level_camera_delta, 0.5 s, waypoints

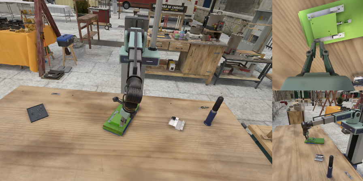R -27 610 550, -20 97 14, 54 -1 84, 11. Base. Camera 686, 4 57 82, 100 -8 0

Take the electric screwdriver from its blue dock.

R584414512490499485559
